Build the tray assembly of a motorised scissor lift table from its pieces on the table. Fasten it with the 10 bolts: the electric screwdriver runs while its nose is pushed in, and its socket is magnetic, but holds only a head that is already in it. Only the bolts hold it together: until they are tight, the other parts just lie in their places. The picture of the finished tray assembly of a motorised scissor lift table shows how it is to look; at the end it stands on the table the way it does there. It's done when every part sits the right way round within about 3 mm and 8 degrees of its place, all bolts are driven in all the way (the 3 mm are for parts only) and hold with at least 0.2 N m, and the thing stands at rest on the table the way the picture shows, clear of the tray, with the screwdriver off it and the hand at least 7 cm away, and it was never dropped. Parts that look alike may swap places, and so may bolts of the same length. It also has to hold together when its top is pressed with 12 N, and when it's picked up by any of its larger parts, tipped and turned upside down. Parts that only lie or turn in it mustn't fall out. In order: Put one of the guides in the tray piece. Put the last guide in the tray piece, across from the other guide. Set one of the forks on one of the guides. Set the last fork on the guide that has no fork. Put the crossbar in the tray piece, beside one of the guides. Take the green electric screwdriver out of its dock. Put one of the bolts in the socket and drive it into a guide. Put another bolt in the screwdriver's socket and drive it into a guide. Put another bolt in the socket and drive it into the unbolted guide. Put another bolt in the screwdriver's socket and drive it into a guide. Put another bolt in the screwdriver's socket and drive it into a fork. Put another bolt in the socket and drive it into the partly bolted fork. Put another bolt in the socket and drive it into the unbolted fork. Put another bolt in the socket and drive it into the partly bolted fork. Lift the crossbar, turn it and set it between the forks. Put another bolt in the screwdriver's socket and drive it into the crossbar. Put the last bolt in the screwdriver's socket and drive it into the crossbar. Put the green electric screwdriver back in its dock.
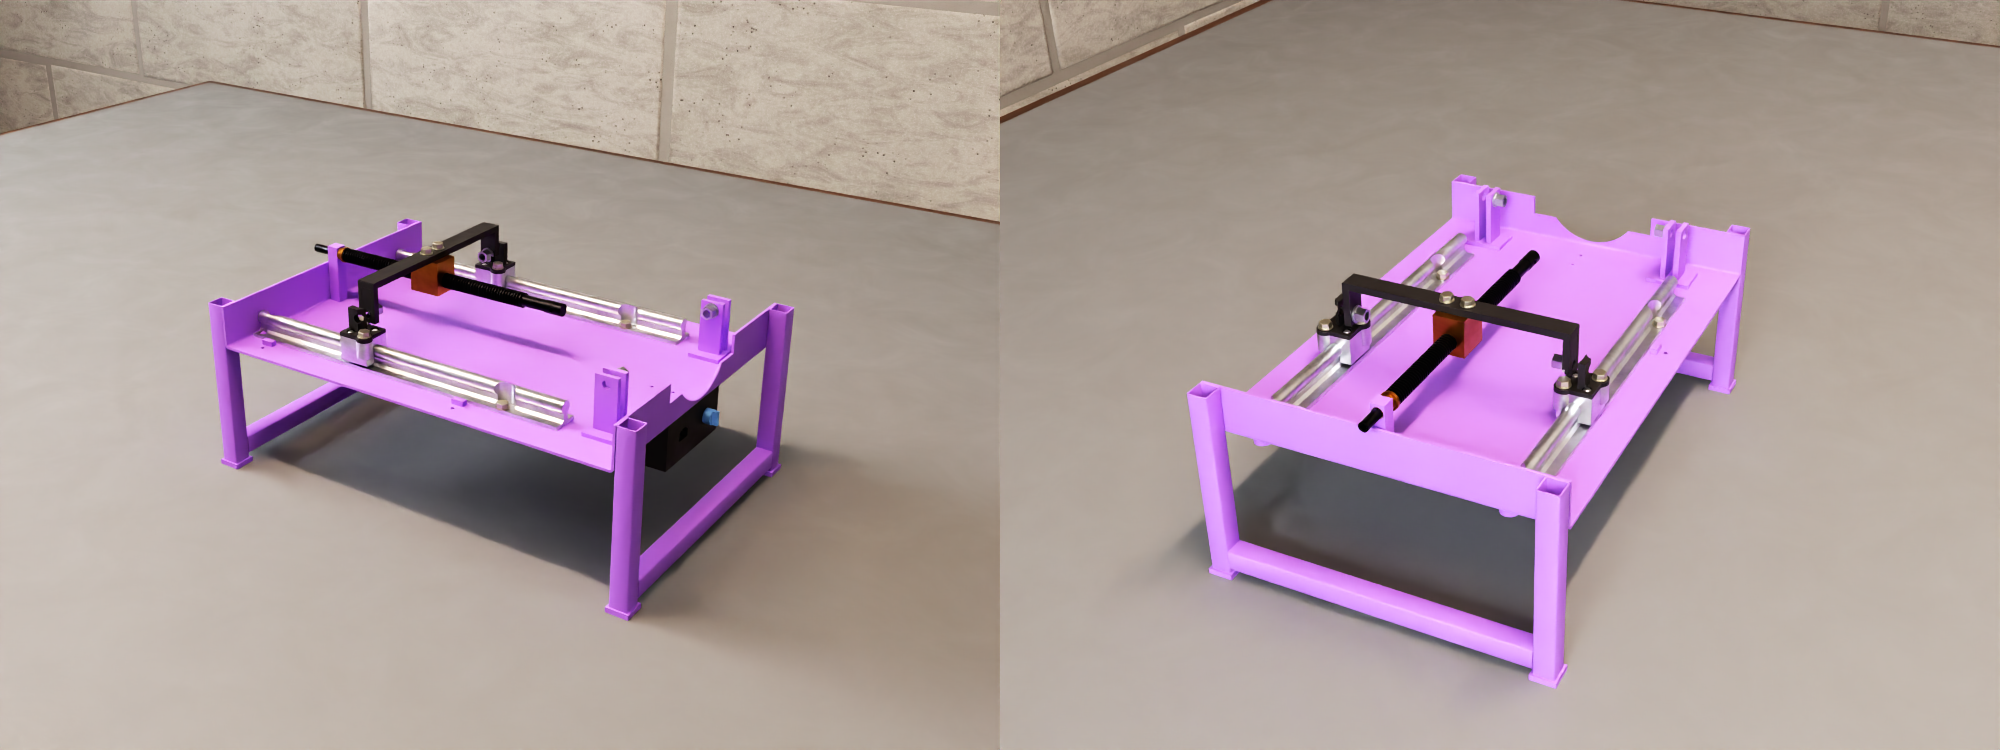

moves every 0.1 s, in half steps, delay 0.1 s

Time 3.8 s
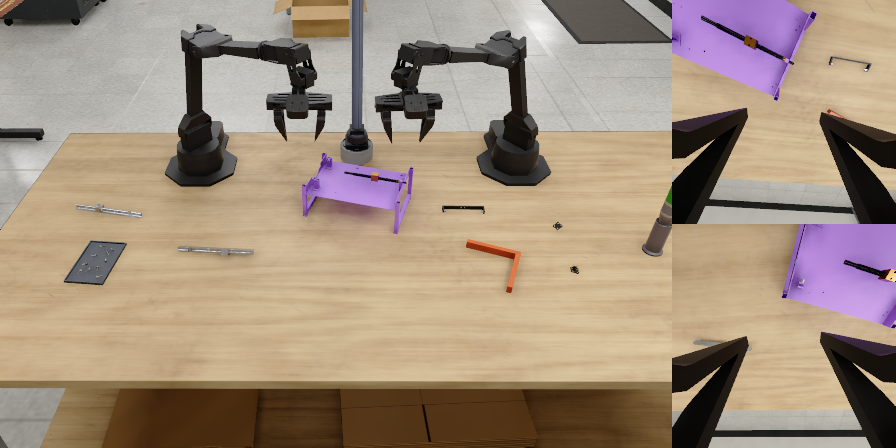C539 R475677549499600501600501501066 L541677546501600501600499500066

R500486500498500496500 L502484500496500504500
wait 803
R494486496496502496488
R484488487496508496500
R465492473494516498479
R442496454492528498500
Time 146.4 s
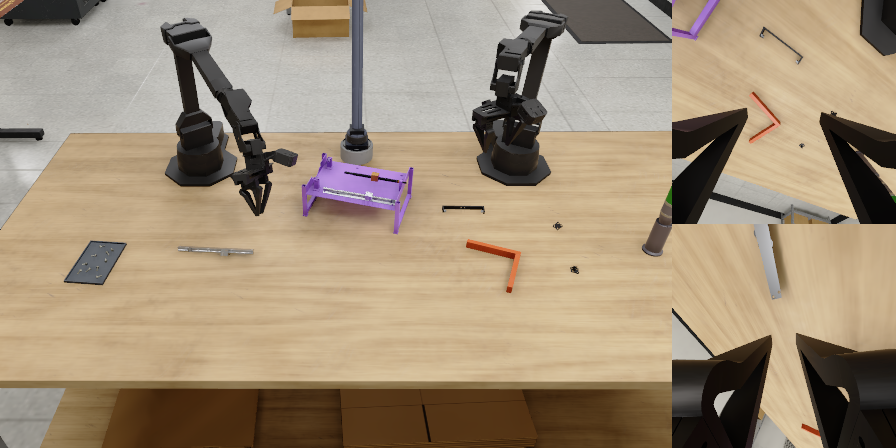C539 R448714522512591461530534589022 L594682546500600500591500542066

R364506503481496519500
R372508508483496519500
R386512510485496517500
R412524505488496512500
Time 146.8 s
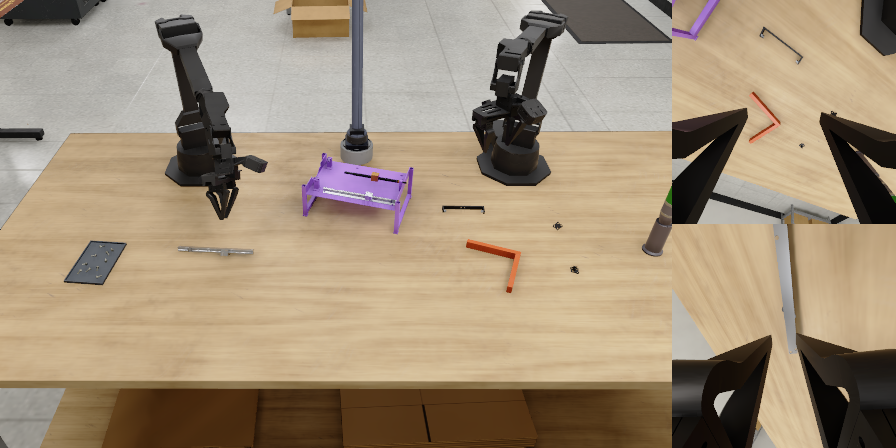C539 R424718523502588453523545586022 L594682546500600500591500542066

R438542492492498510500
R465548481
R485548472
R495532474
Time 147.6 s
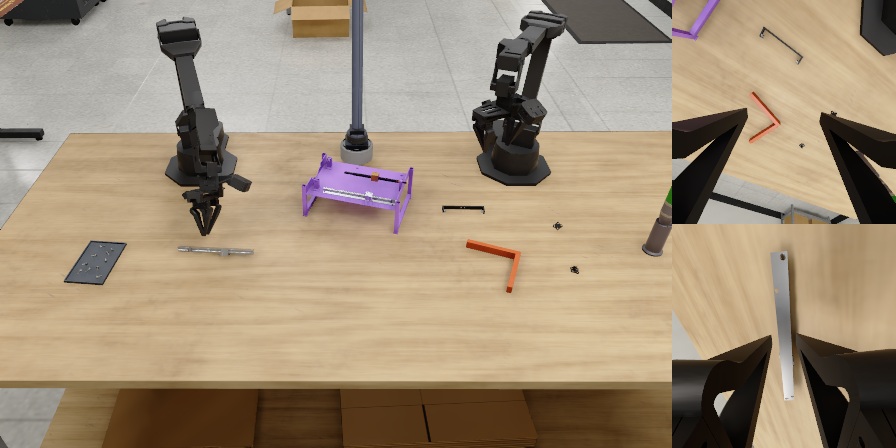C539 R416728520498588452520547586022 L594682546500600500591500542066

hold
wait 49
R502490492
R501500484
R499514476496500500500
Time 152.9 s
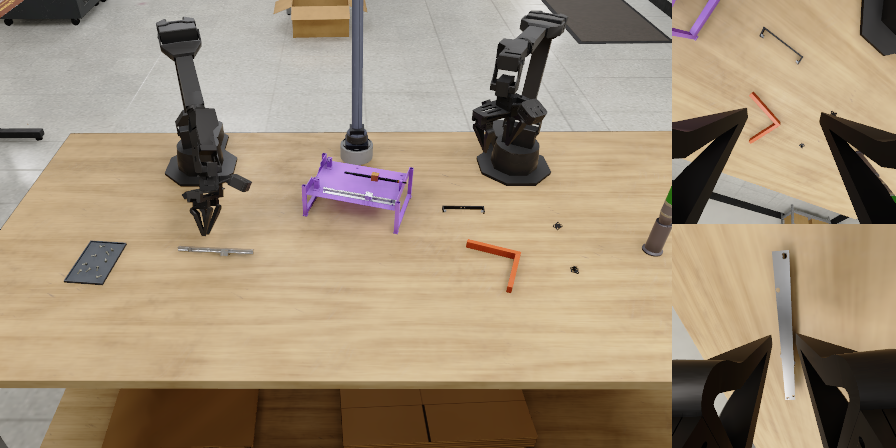C539 R416728520498587451520548585022 L594681546500600500591500542066

R497526472
R497526468
R499520468496500500500
R501516472
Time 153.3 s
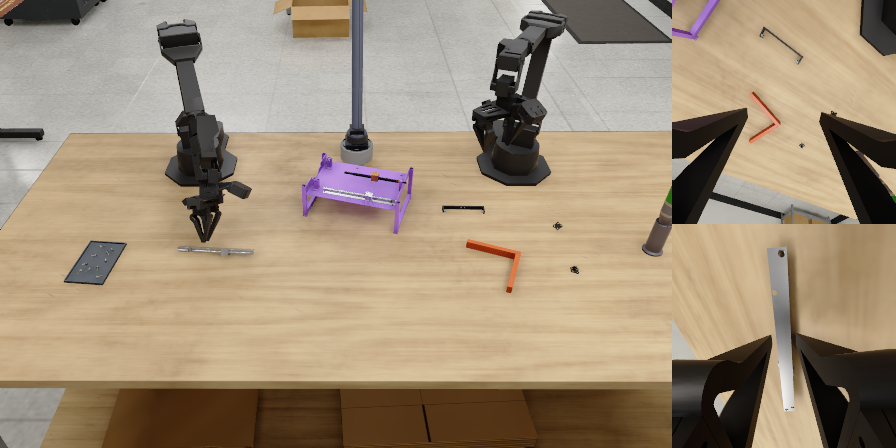C539 R415733518497587452520548585022 L594681546500600500591500542066

R501506476
hold
R504488486
R504484490
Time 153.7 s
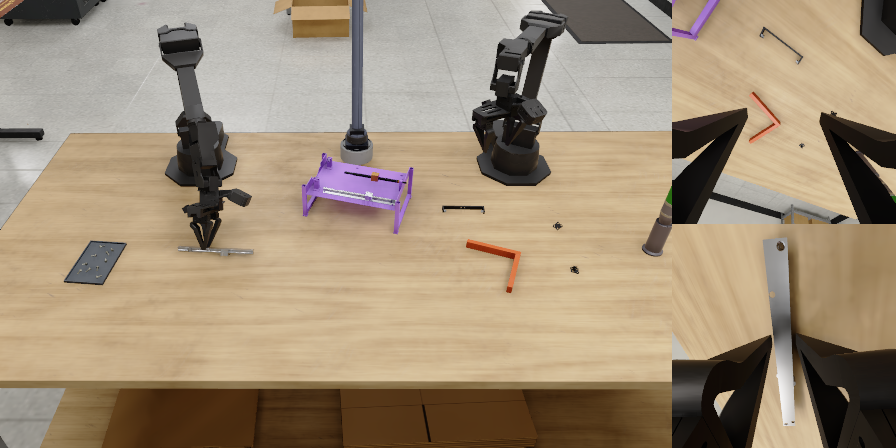C539 R415736516497588452520548586022 L594681546500600500591500542066

hold
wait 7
R504484490494500498478
hold
hold
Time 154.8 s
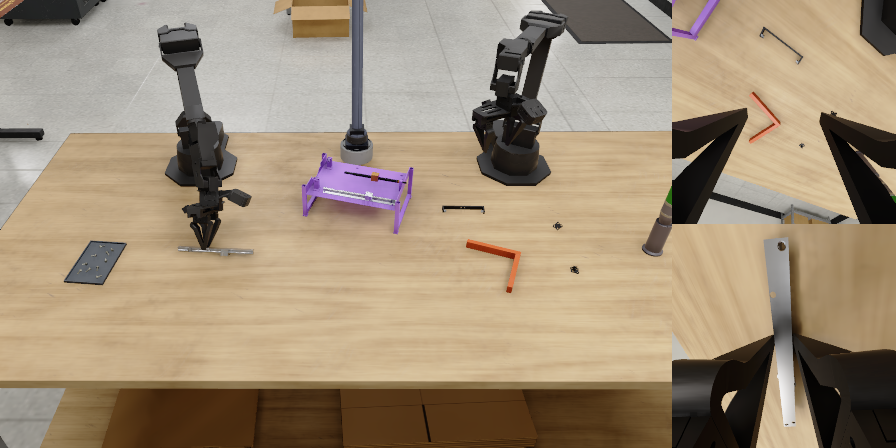C539 R415736516497588452520548585015 L594681546500600500591500542066

hold
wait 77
R504482492
R504462490494500498500
R506438490492500498500
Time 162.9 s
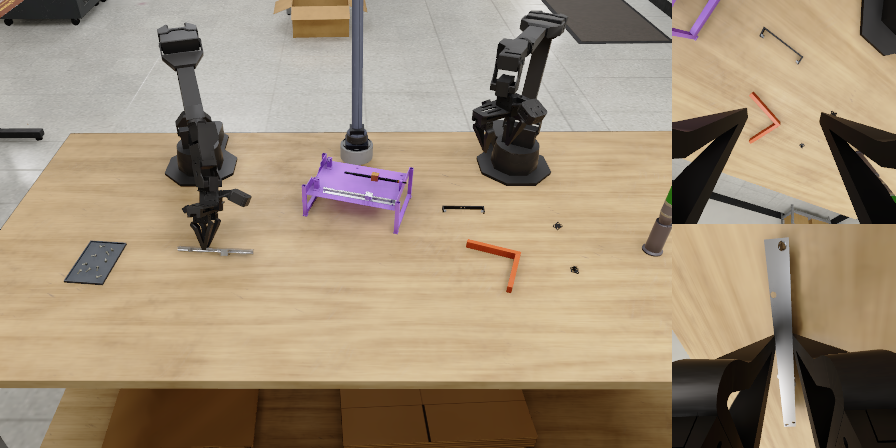C539 R415736516497587451520548585014 L594681546500600500591500542066

R510410492492502496500
R520396495498504492500
R546410504513510482500
R579432515533516471500 L498490498496500500488
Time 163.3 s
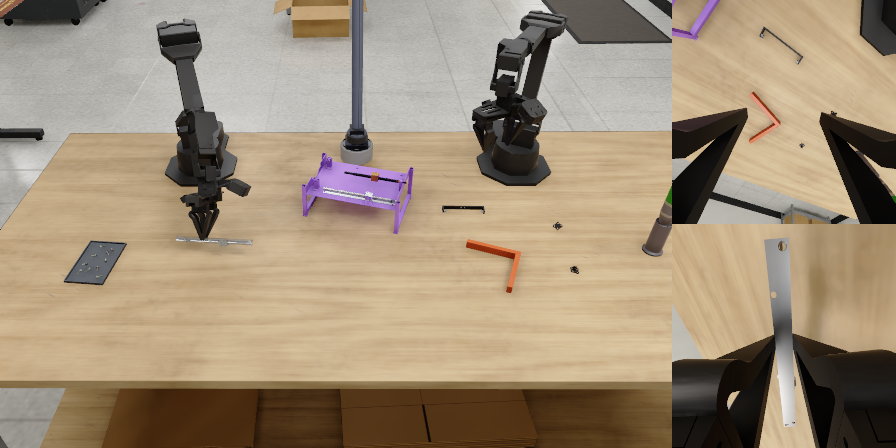C539 R416726517497589454521545587014 L594681546500600500591500542066

R613448524547516460500 L488488492488504500500
R639454531552510454500 L474484487476510501480
R653458535552504450500 L447478478460518501500
R657456535550498448500 L423472473448524502483
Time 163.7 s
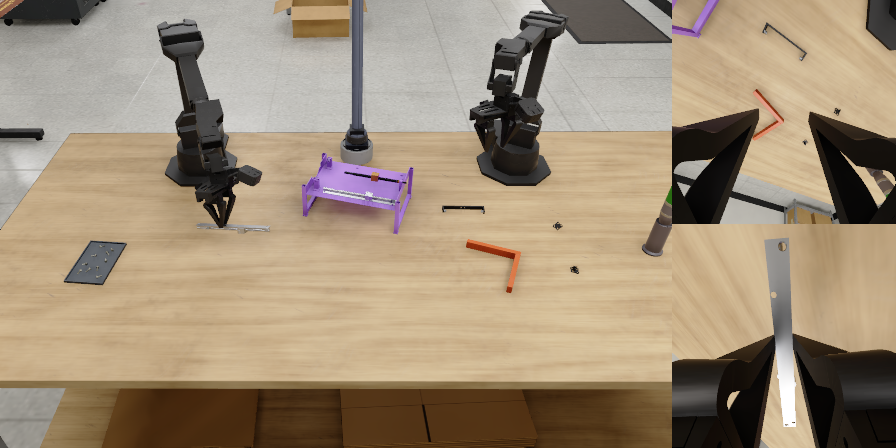C539 R435720522515597480534514593014 L591681544500600492592503539041

R657452535546494446500 L399460473438532506500
R655446535544490444500 L379448478432538510484
R653440535540488445500 L370438488433542516500
R649432537540486443500 L366432501435544520500
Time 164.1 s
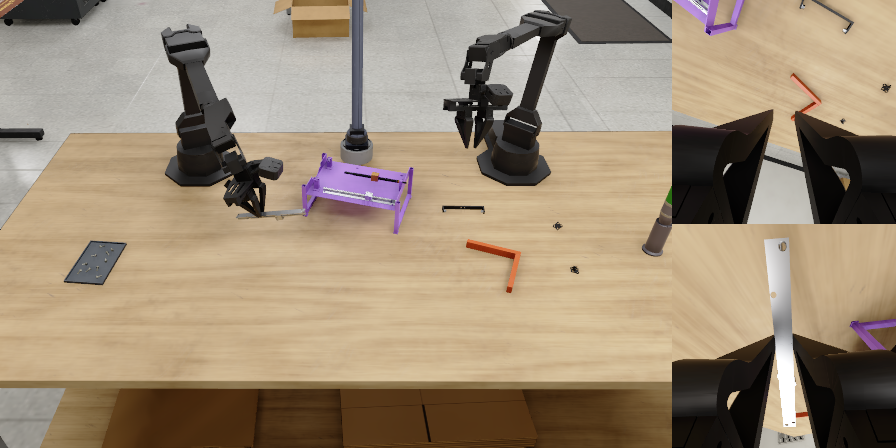C539 R458714528542591507529480594014 L573677540493592461597515518016

R647422537538484441500 L368428517441544522500
R643412537536482439500 L373424528445544524500
R637400539534478435500 L377420544449544526500
R632392542534476433500 L382418556453544528500
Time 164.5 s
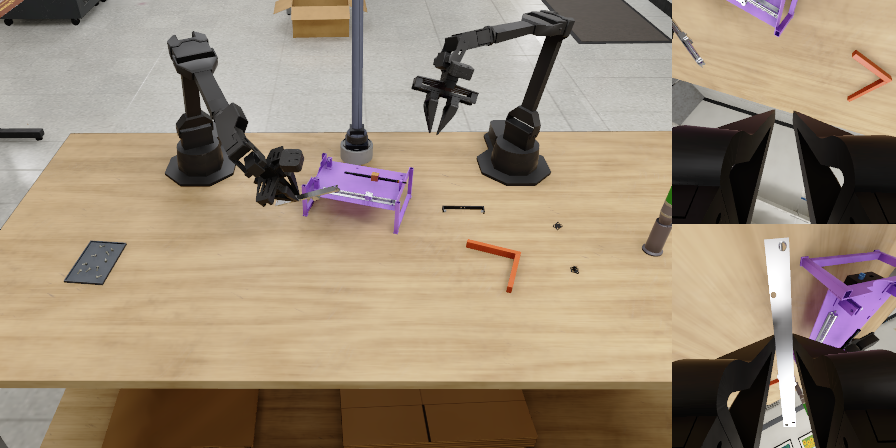C539 R478705534563573527513456589014 L554670543474578442596526492016

R626384542534472427500 L390420564459544529500
R617376540533470421500 L398424570465542529500
R603372538531468413500 L406438557471536525500
R587372533529470409500 L411456543477530521500
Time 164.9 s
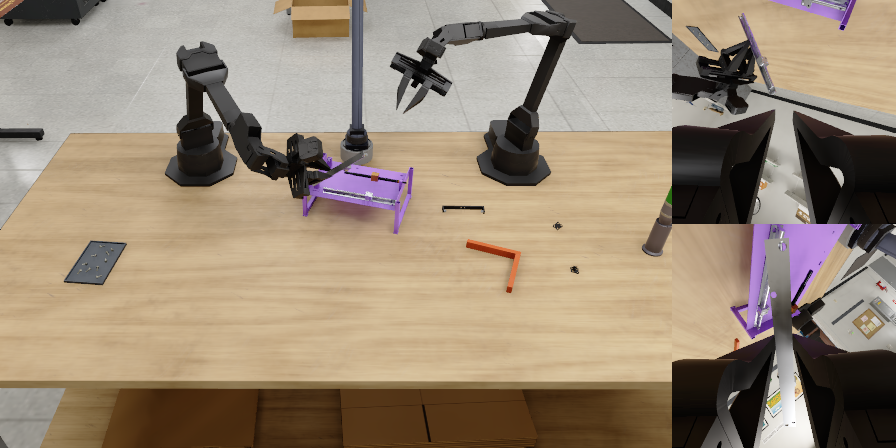C539 R499688542579532551475440576014 L534660554448558438586534461016

R567382526523474411500 L420482511482520515500
R549398516519480419500 L429500482488512508500
R530418509514486433500 L445506468
R516436503510492450500 L461504465
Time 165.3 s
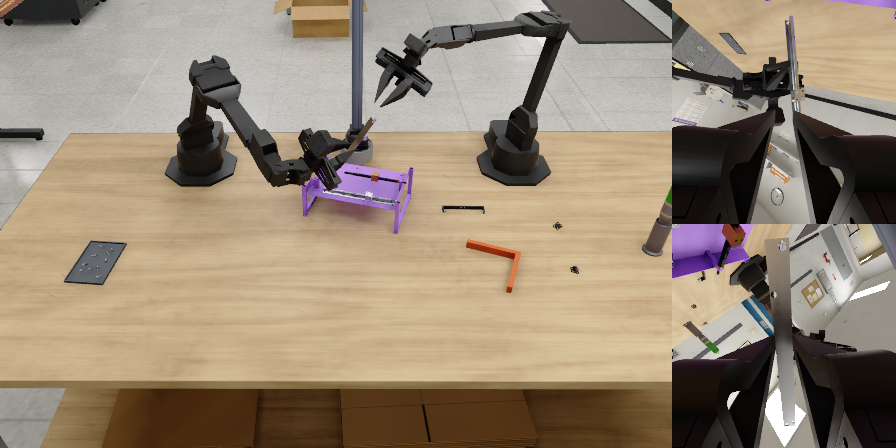C539 R508674545577491563442449564014 L523661555440552439580535452016

R506452500505496466500 L475496473
hold
R498470500 L496480494
R496470502496500492500 L500474500496502506500
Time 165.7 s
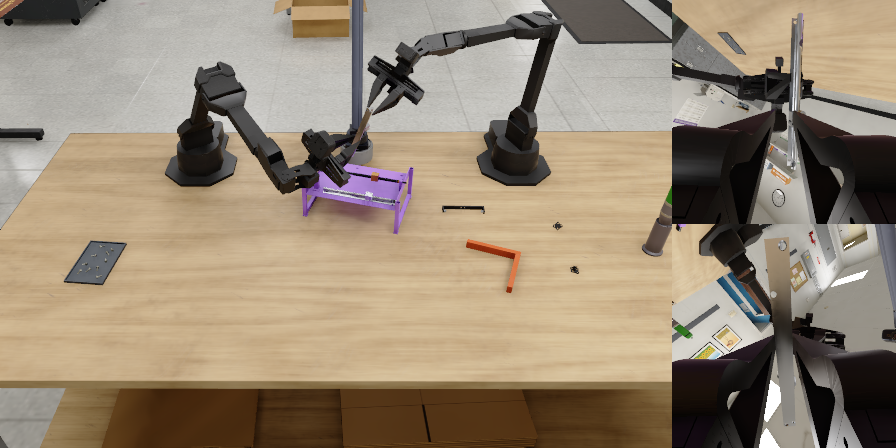C539 R509671545574479564435455561014 L520663552440552439580535452016

R496470504 L502474500
hold
hold
hold
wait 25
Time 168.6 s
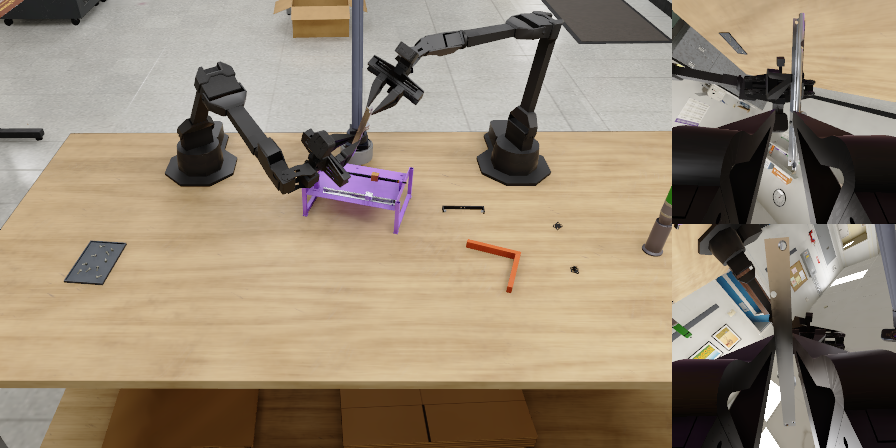C539 R509671545574479564435455561014 L520663552440552439580535451016

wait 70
L500486490498498504500
L493498478500498504500
L489508466502496506500
L487514458502496506500
L487512458502496506500
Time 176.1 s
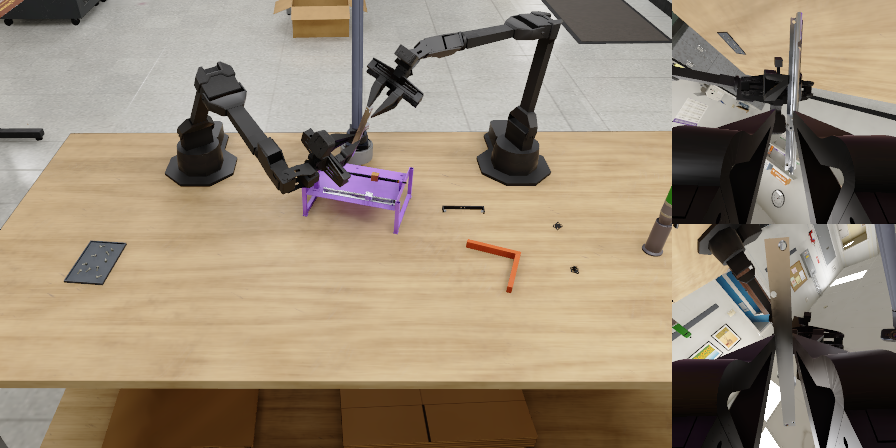C539 R509671545574479564435455561014 L519665550440552439580536452016

L485508463
L483504467
L481498473
L483492481
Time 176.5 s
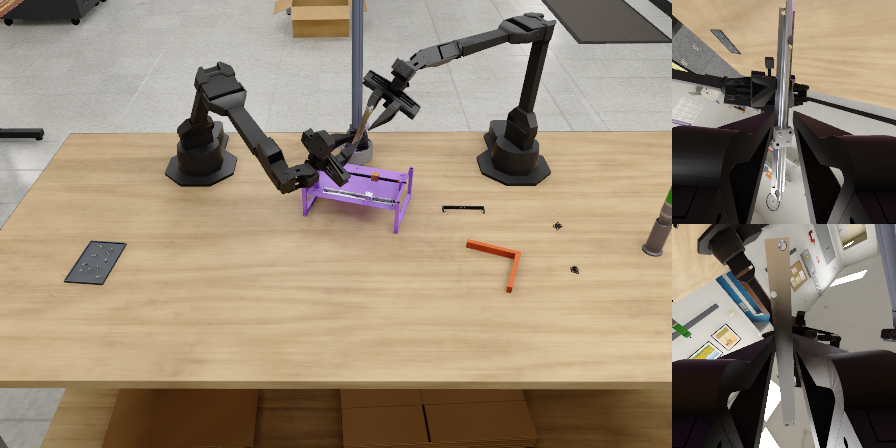C539 R509671545574479564435455561014 L517670544441553439581537455016

hold
L494480494496500506500
L498476500
L498474500
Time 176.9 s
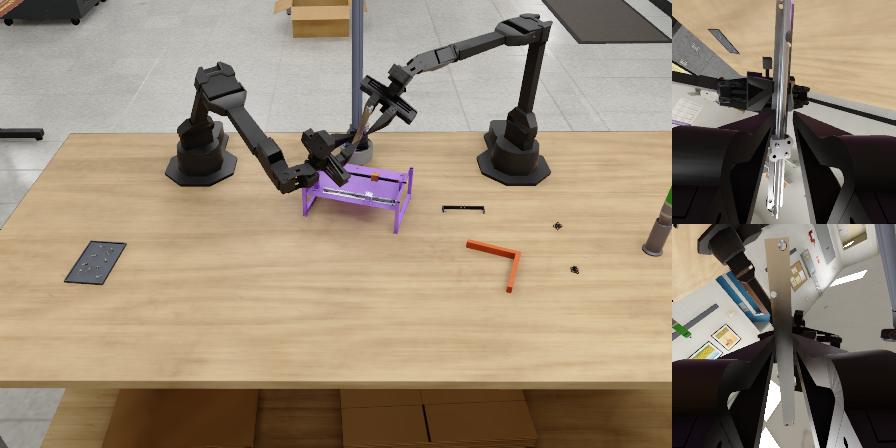C539 R509671545574479564435455561014 L516671542441553439581538455016

R498472504
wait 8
L498476502498502506500
L498476500500504508500
L496474500500506510500
hold
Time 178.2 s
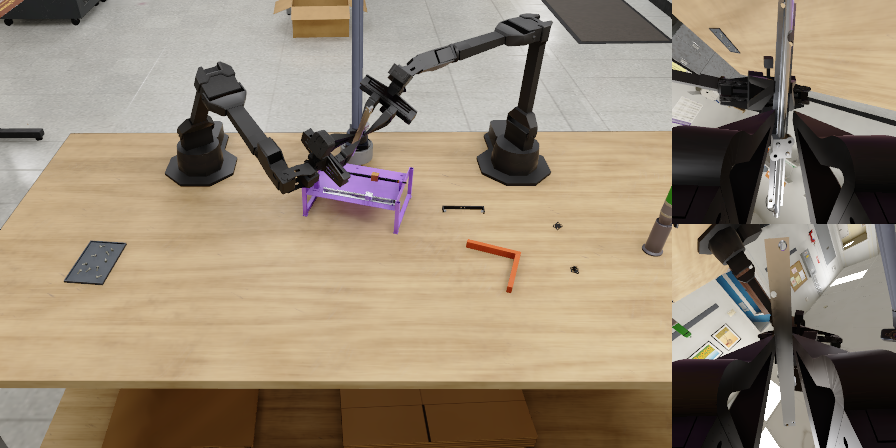C539 R509671545574479564435455561014 L515671542440553440580539454016

R498472504
L502476500
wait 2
L504476502
hold
L504476502498500504500
hold
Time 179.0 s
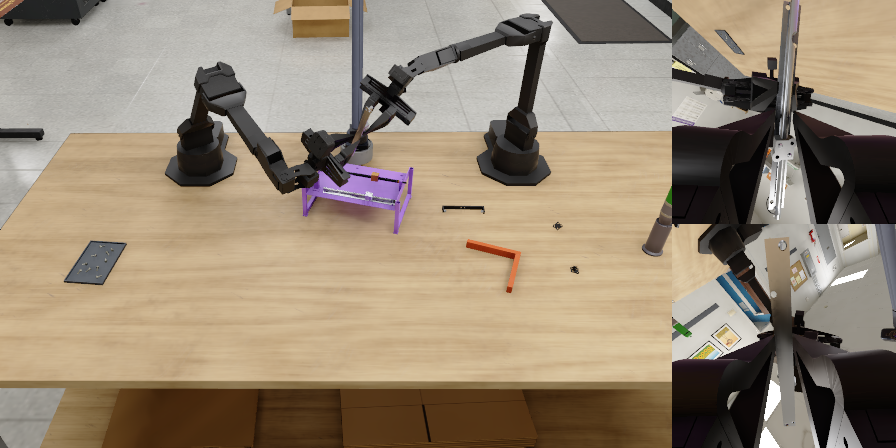C539 R509671545574479563435455561014 L515671542438552441579540453016

hold
hold
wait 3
L502474500496500504484
hold
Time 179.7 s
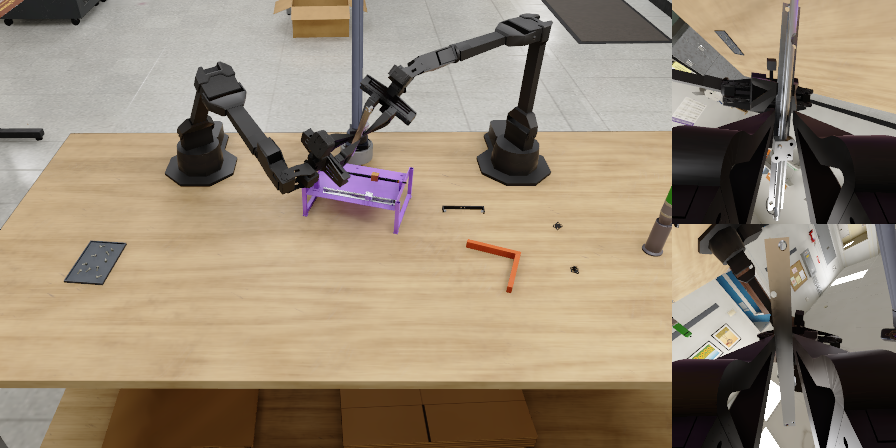C539 R509671545574479563435455561014 L515671542439553441579540454015

hold
hold
hold
hold
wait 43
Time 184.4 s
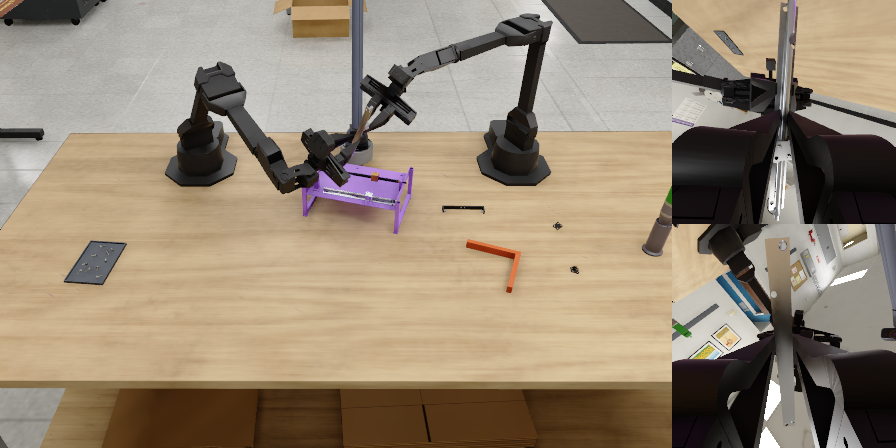C539 R509670545574479564435455561014 L515671542439553441579540453006

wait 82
R498474504496500494514
R498474504496500494510
hold
hold
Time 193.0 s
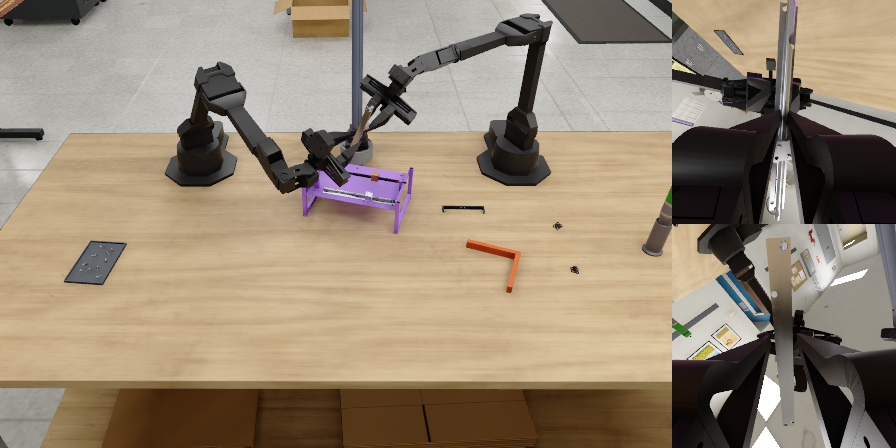C539 R509670545574479564435455561024 L515671542439553441579540454006

R492478498
R481482485 L502476500
R465488471496500496500
R448494456494502498500
R435498460490500506500
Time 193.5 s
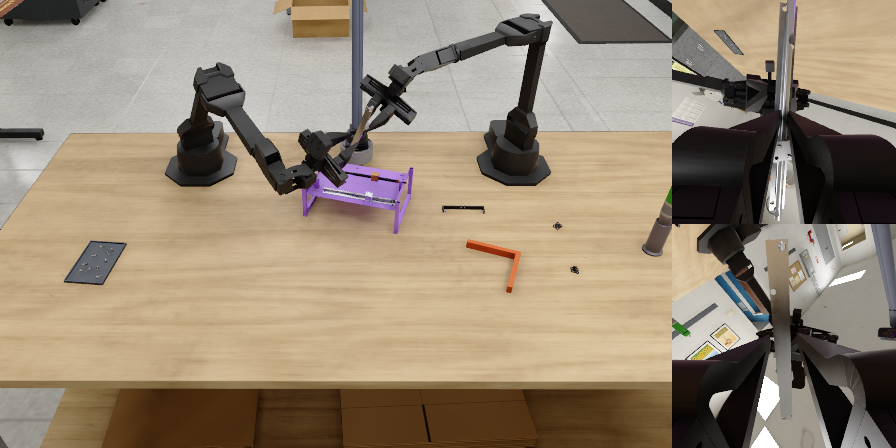C539 R505671542574479564435455561024 L515671542439553441579540454006

R429496482481496519500
R430498514471492535500 L502484500502496504500
R431496544460490551500 L502498498512490506500
R428498561452490562500 L504516498526482507500
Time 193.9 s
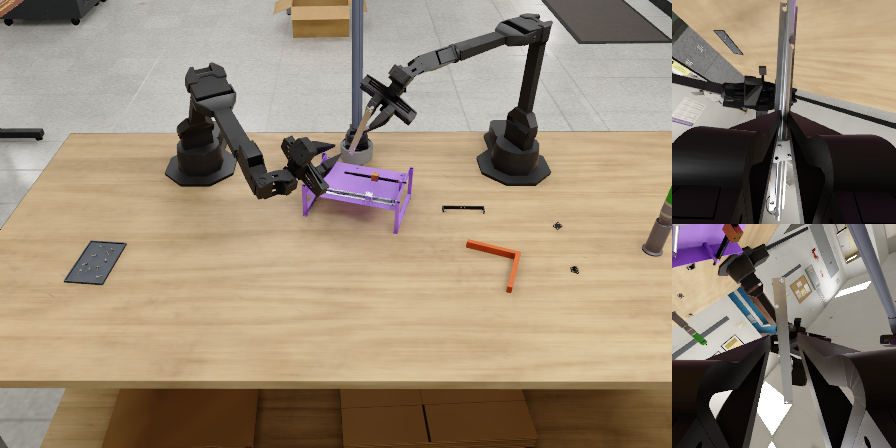C539 R495675540574499567441450564024 L516672542440554441580541456006

R420510561448492570500 L504532500540474511500
R408518549445496574500 L508542506552464512500
R393522536443502574500 L510552514565454514500
R381520522439506574500 L511558524570448512500
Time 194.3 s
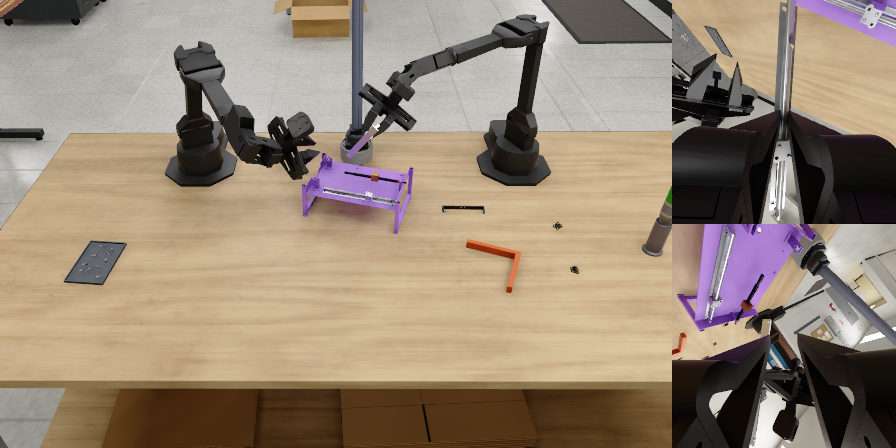C539 R484680548564539566457447573024 L517679543446565446583551479006

R368516511438510572500 L511560534574444509500
R362508499438512570500 L512558544576444507500
R356498491438514566500 L510554552578444505500
R355488485438516562500 L508550560578442503500
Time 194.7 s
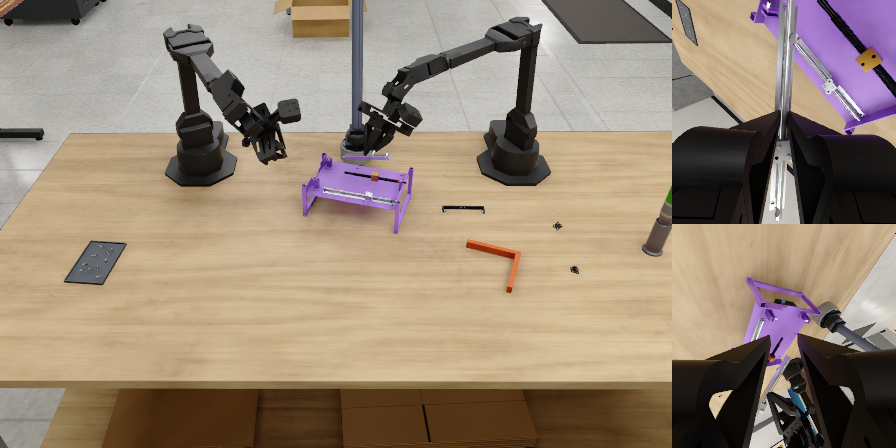C539 R461685550538583542483462591024 L520693550460585466579551534006

R357478481440516556500 L504544568578442499500
R369472480446516550500 L503536574576442497500
R383470482451514542500 L499526580578444493500
R405470485459514533500 L497516580576448489500
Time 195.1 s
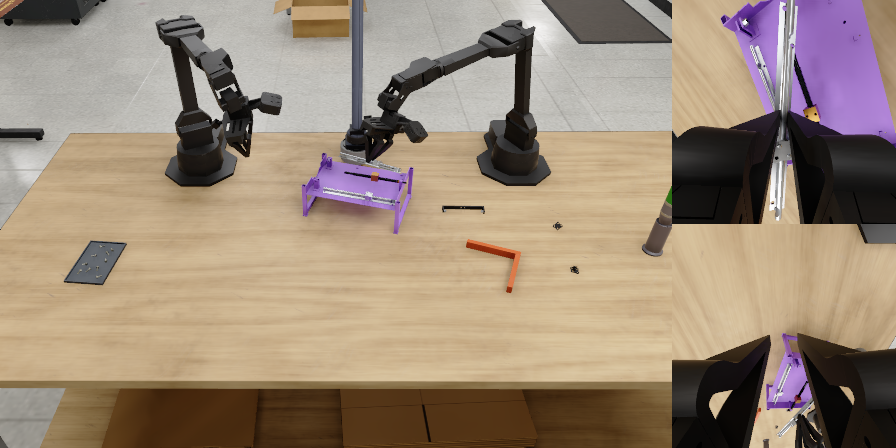C539 R440683547513598513499487599024 L521702562470595494561524576006

R428472488469510525500 L497508578572452488500
R450476492476508515500 L496506572564458486500
L498512564554466486500
R486484498490502502500 L496524548540476491500
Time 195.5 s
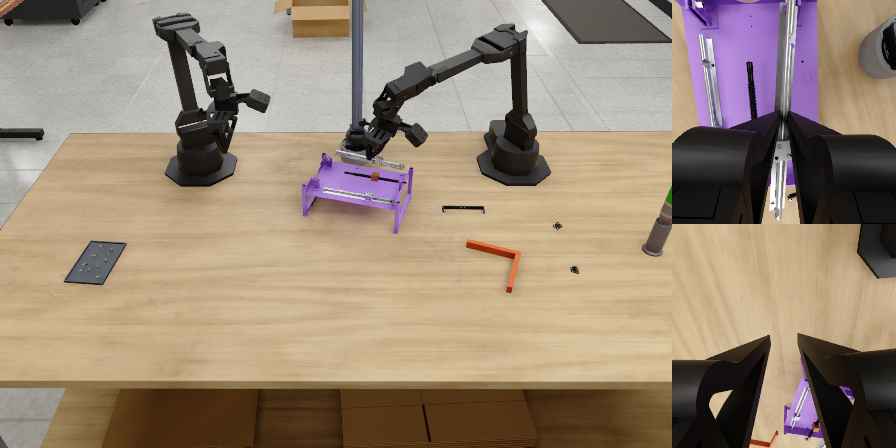C539 R431681545501600500504500600024 L522706574477595523539487591006

R496488498494500500500 L495536530526484495500
L497546516
L496546506
L498534500
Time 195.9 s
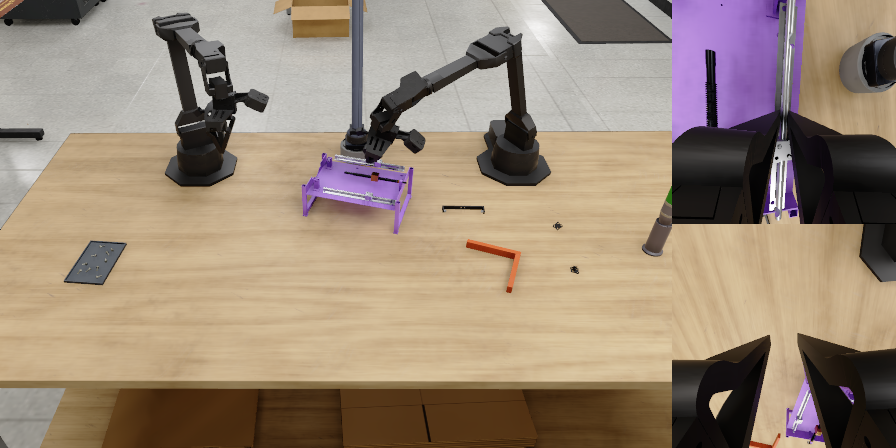C539 R430681545501600500504500600024 L522713579478592532533476591006

hold
L496500498
L494484498498498506500
L494478496
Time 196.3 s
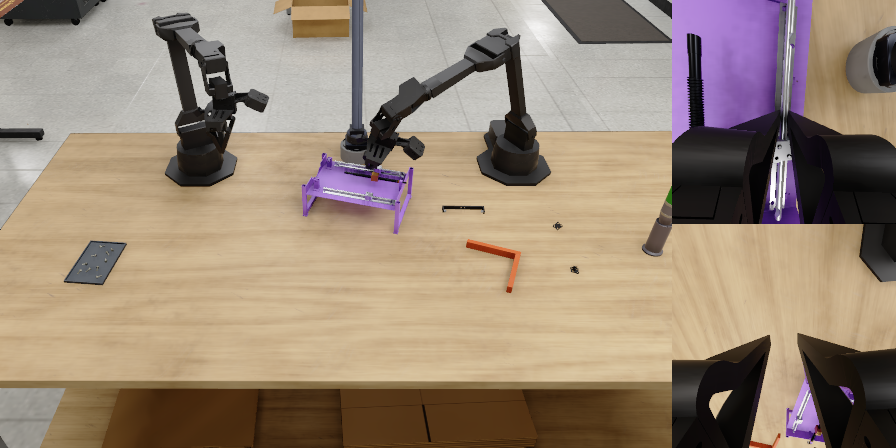C539 R430681545501600500504500600024 L521716579478592532533476591006

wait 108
L496480496
L504478494496500506500
L510478492494500506500
L510478492
hold
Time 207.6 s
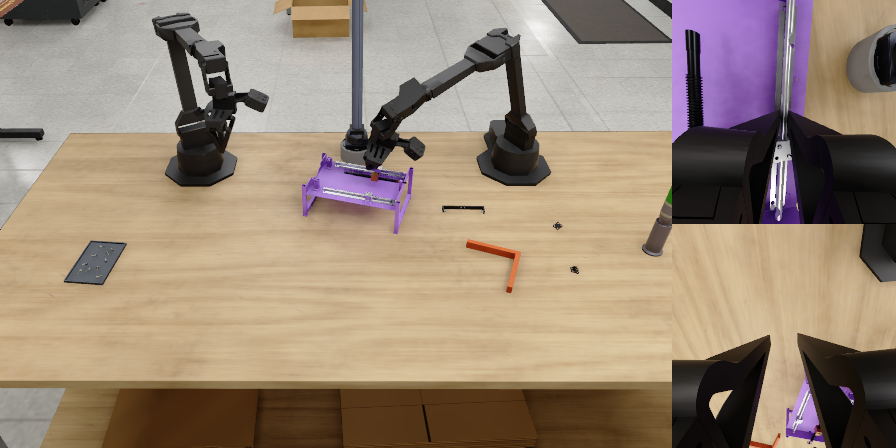C539 R430681545501600500504500600024 L523717578479592532533476591006

L498474494496500506500
L496478498
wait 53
L494480498
L494488498498500504500
L494492498500500502500
L494494498
L494496498
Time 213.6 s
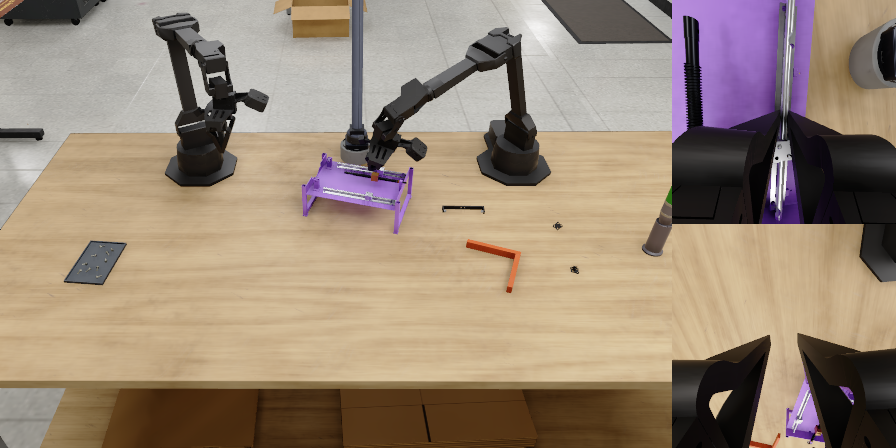C539 R430681545501600500504500600024 L523717578479592532533476591006

L494494496
L494496496
L496498496
L498500496498500500500
hold
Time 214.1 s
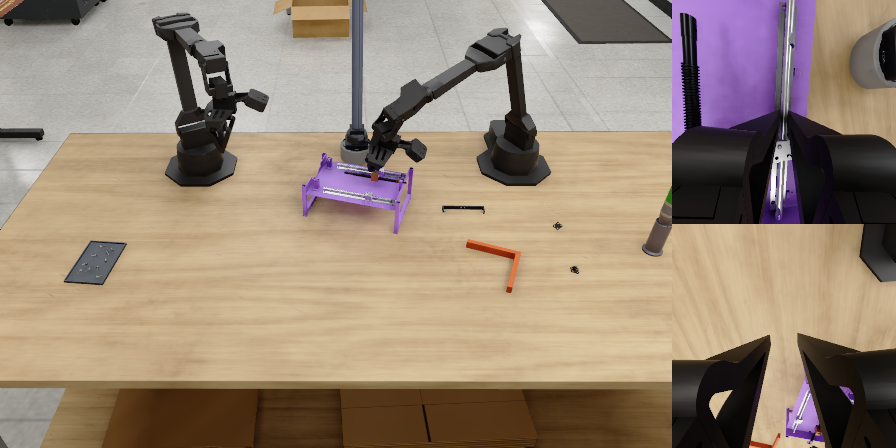C539 R430681545501600500504500600024 L523718578479592532533476591006

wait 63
R502490500498500498500
hold
hold
hold
hold
hold
hold
hold
hold
hold
hold
hold
hold
hold
hold
hold
hold
hold
hold
hold
hold
hold
hold
hold
hold
hold
hold
hold
hold
hold
hold
hold
hold
hold
hold
hold
hold
hold
hold
L498494498
L496486498498500504500
L496480498498498504514
L496478498498498506510
hold
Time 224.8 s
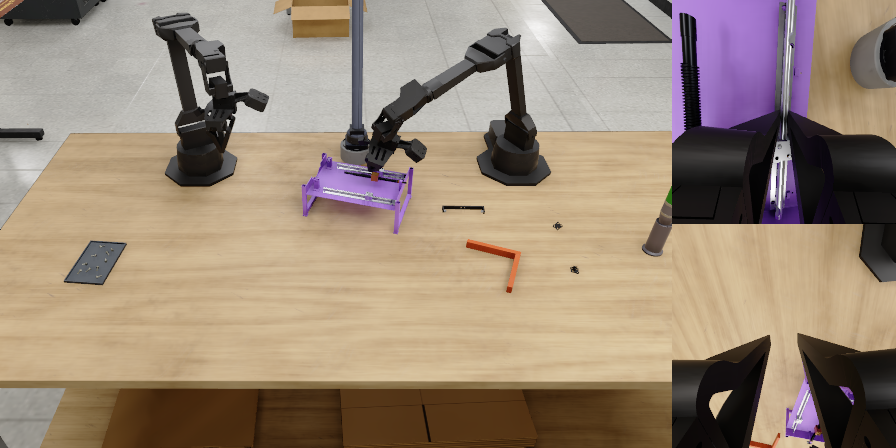C539 R430681545501600500504500600024 L523718578479592532533476591012

hold
L496470496
L498448490496500508500
L503424482
L509400468494500510500
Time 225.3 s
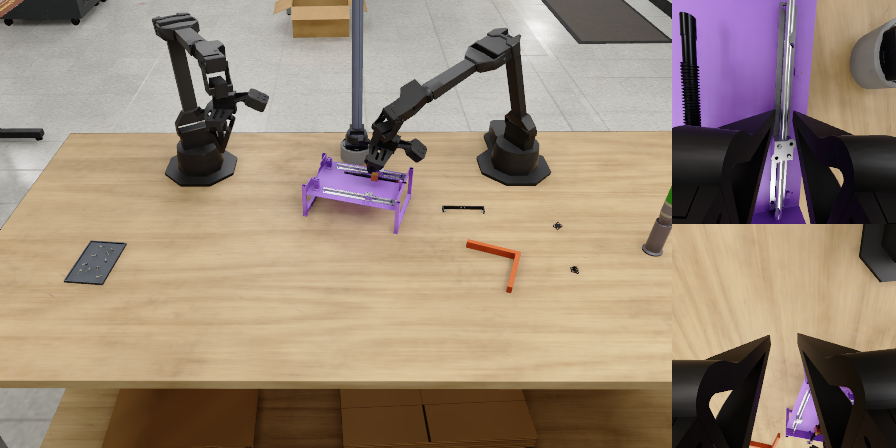C539 R430681545501600500504500600024 L523717578479592532533475591016

L516394453492500510500
L528404433488500510500
L539422415486500508503
L550444392486498504500
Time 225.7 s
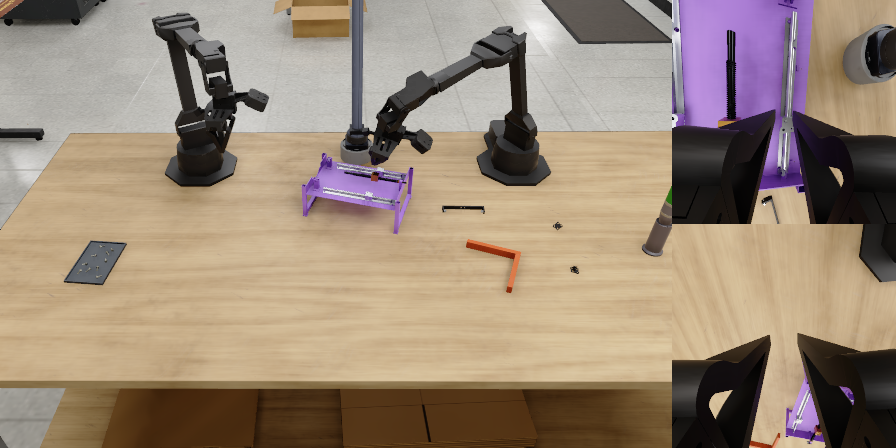C539 R430681545501600500504500600024 L527707571478593531534478591016

L562460378486496502495
L572466371484496503500
L582472371484498501500
L588478375484498501500
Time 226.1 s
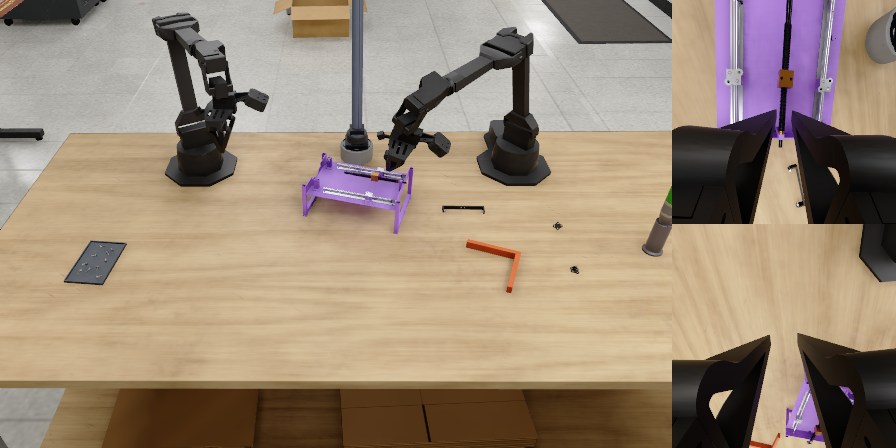C539 R430681545501600500504500600024 L537703553478594524533484593014

L592482381484498499500
L598488387484498499500
L602490390484498497500
L609494396486498496500
